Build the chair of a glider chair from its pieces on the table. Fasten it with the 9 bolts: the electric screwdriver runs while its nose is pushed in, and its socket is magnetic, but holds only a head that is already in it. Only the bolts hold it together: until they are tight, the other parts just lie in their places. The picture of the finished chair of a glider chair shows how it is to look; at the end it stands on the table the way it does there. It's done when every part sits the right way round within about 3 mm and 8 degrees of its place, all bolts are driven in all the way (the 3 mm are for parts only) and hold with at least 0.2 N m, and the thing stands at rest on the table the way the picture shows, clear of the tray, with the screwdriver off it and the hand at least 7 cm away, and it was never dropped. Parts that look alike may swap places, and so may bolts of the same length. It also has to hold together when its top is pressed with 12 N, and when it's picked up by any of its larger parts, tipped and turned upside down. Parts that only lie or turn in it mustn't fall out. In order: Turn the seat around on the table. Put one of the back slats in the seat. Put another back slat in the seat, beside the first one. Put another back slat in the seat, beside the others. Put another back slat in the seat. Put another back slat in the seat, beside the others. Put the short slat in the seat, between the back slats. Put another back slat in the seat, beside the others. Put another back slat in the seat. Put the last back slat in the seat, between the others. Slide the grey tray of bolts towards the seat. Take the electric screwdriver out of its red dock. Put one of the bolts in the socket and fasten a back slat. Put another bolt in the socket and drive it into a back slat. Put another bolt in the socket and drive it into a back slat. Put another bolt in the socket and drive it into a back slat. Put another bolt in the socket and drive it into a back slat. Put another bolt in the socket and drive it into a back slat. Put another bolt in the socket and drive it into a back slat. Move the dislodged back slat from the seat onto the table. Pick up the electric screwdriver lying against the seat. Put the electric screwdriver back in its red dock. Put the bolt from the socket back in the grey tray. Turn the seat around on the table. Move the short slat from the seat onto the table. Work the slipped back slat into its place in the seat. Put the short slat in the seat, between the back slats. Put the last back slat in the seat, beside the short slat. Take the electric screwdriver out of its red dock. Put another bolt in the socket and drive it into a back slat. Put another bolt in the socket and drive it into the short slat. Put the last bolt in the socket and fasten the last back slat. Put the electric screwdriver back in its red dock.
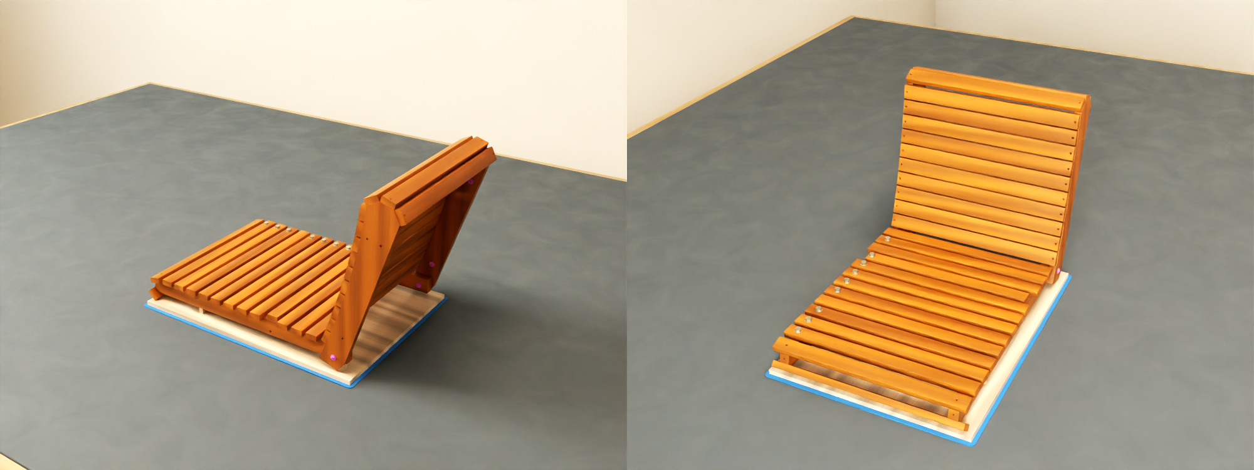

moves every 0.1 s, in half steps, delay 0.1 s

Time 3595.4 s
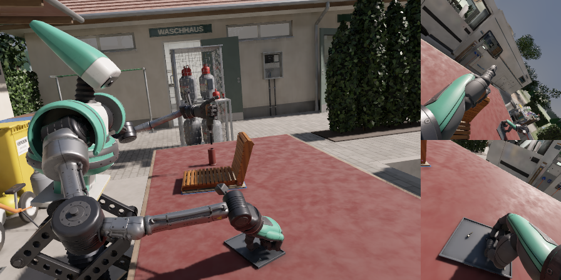C513 R525620423486595528589500545000t518536607i518558608m507543574r490540566l479539559e429571384 L499542581514499401401500486000t567405579i522451581m505454580r488457579l471449580e387565616

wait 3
R500500500
R500504500
R500506500
R498506499
R498504499
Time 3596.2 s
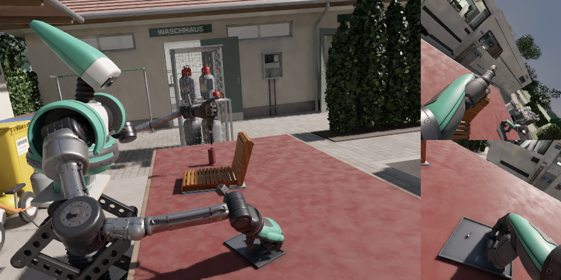C513 R526621423486595528589500545000t518536607i518558608m507543574r490540566l479539559e429572384 L499542581514499401401500486000t567405579i522451581m505454580r488457579l471449580e387565616

R500504500
R500504500
hold
R500500500
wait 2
Rt499500500
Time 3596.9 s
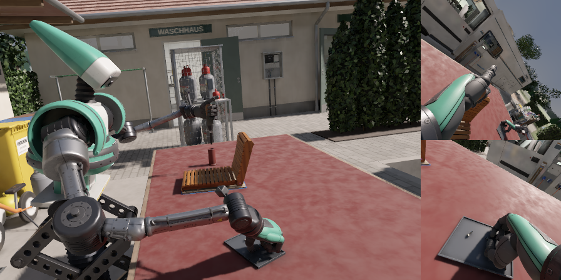C513 R526621423487595528589499545000t517536606i518558608m507543574r490540566l479539559e429572385 L499542581514499401401500486000t567405579i522451581m505454580r488457579l471449580e387566616

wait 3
R498502499t500499500
Rt500501500i500499500
R498504499t500501499i500498499r500500499
Rt501504498i501495498m500500498r500500498l500500498
Rt501505497i501494497m500500497r500500497
Rm500500497r500500497l501500497
Rt500503499m500500497r500500497
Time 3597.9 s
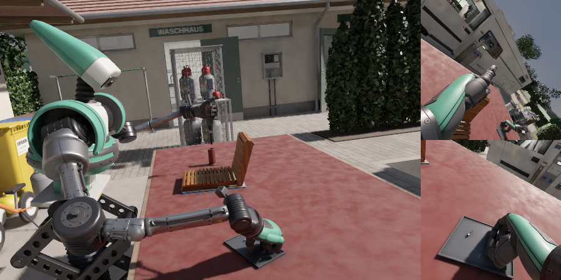C513 R525622423486595528589500545000t518540604i519553606m507543572r490540564l479539557e429572385 L499542581514499401401500486000t567405579i522451581m505454580r488457579l471449580e387566616

R499500502m500500497r500500497l501501498
Rt500503499i500497499m500500497r500500497l500500498
Rt500504499m500500497r500500497l500500498
R500500500m500500497r500500497l500500498
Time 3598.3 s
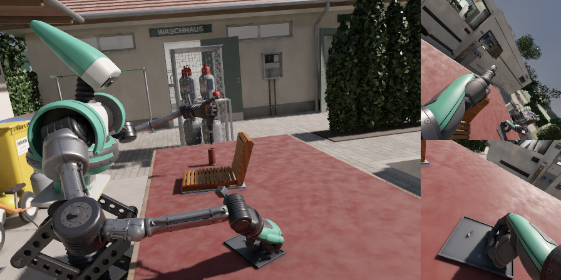C513 R525622423486595528589500545000t518540604i519553606m507543568r490540561l479540555e429572385 L499542581514499401401500486000t567405579i522451581m505454580r488457579l471449580e387565616

R500498500i501496499m500500497l500501498
R500492500m500500497r500501498l500501498
R500488500
R500484500t501505498i501495498m500501498l500501499
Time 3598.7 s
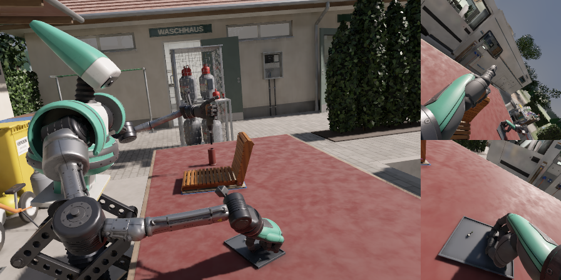C513 R525621424486595528589500545000t518540605i520553607m507543565r490540558l479541552e429572385 L499542581514499401401500486000t567405579i522451581m505454580r488457579l471449580e387566616

R498482499r499501499l500501499
R498480499m500501499
R499484497i500495497m500501499r499501499
R500490500t500506497r500502499
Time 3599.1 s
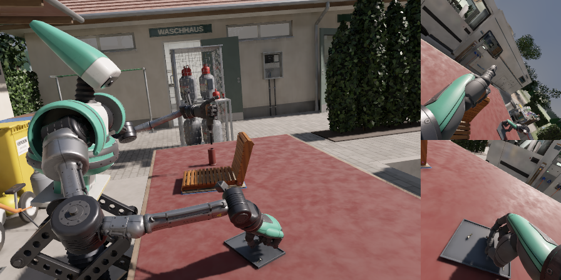C513 R525618424486595528589500545000t518540606i520553607m507544563r490541557l478542551e429571384 L499542581514499401401500486000t567405579i522451581m505454580r488457579l471449580e387565616

R500496500
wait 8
Rt501506497
hold
hold
hold
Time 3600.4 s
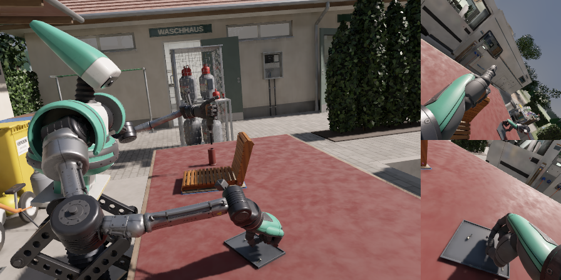C513 R525617424486595528589500545000t518540606i519553607m507545563r490543556l478542551e429571384 L499542581514499401401500486000t567405579i522451581m505454580r488457579l471449580e387565616

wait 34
Rt501507496
R498486503502500501500t502512493i502490493m500500501r500500501l500500501 L499498490497498501500
R497470508t503517488i504485489 L501496477491496499500
R491460528507502504500 L500496460484494499500
R486462551511502509500t503518488i503484488r500500499l500500499 L500496450478492497500
R478464574517504514500i504484489m500500499 L501496436471490497500
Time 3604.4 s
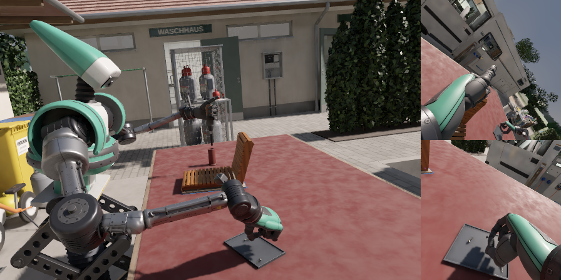C513 R525613426485594530590500544000t518541606i519553607m507545563r490543557l478542552e429569383 L499541577517493402401499483000t567405579i522451581m505455580r488457579l471449580e386568615

R475466589521506516500 L502494427466488497500
R470468597522506517500 L503494416462486499500
R470468600522506517500i504484488 L501494410461486498500m500500496
R470466600522506517500 L501492407459486497500
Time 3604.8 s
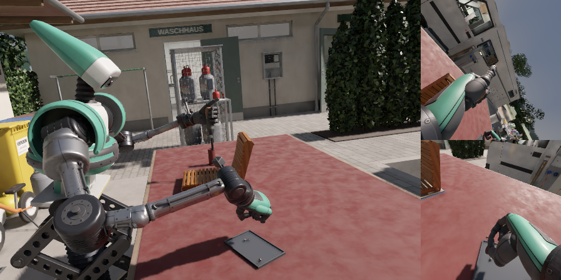C513 R520606443477588542591504541000t518541606i519553608m507545562r490543556l478542551e430571385 L500540563524470407403496476000t567405579i522451581m505455580r488457579l471449580e384578609

R472468601523506520500 L501492407457484496500l500501499
R470468600523506520500 L501492410459484497500
R470466600522506517500 L501492415461486498500
R469468595521506516500 L501494422465488499500
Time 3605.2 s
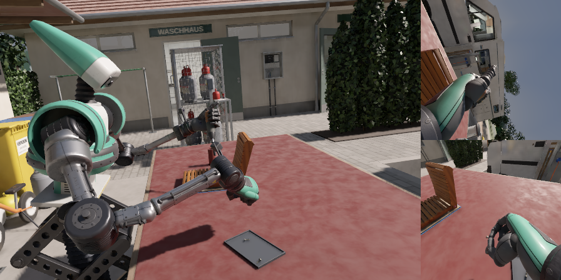C513 R514599464469577556592509538000t518541606i519553608m507545562r490543556l478542551e433575389 L501538546532444423406490468000t567405579i522451581m505455580r488457579l470450580e387592595

R470470590521506516500 L501498429469490499500m500500496
R473476581519506515500 L503502437477492499500
R478480574516506513500 L503510445484494499500
R481482562515504510500e508512520 L503516454490498501500i500501496
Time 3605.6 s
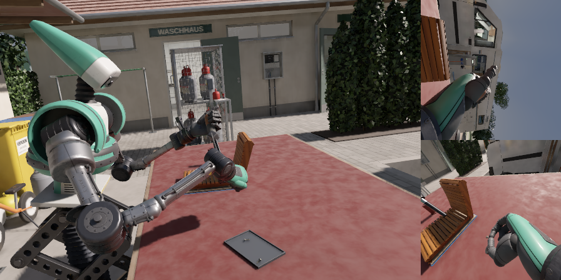C513 R508593483464565567592514536000t518541606i519553608m507545562r490543556l478542551e435580395 L502536532536429440408484464000t567405579i522452581m505455580r488457578l470450580e390603574

R483484551512504508500 L504518464
R489486538510502507500 L503518473497500501500
R492488531507502504500 L501516479m500500496
R496492517505502503500 L500510488500500500500
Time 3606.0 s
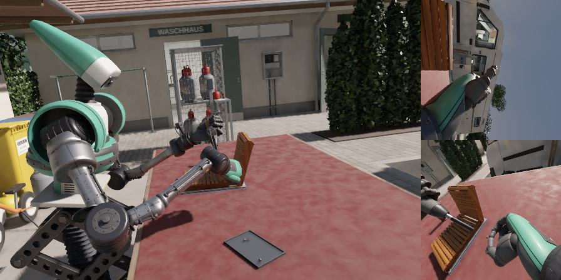C513 R505589494462556573592517535000t518541606i519553608m507545562r490543556l478542551e436582399 L503540525537426443408482464000t567405579i522452581m505455580r488458578l470450580e388607558

R497496508
hold
hold
hold
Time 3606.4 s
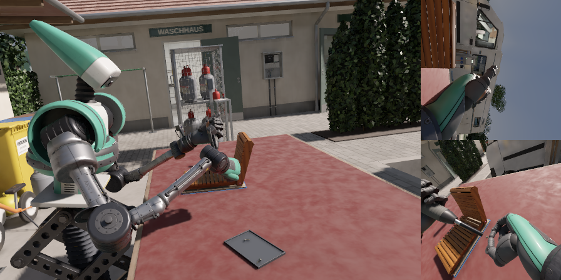C513 R504588496462554575592518535000t518541606i519553608m507545562r490543556l478542551e437583400 L503541523537426444408482464000t567405579i522452581m505455580r488458578l470450580e387607554

hold
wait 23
R498498499499502497500
R498496499499508490500
R498496499500514486500
